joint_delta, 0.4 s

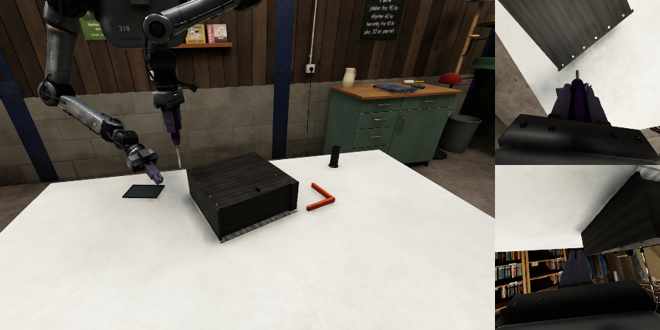R joints -2 28 -55 94 12 -16 21, 405 -30 142, 69 49 -53, -57 82 0, 2. L joints 91 17 -111 106 -70 -4 53, 400 53 326, 0 1 -100, 82 -57 0, 27. Torso joints 633. Base. Camera 1208 74 581, -85 24 -46, 28 96 -2

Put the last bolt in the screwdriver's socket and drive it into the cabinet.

R503496497488501509502498 L477385517380493519514473 T507 B500500500
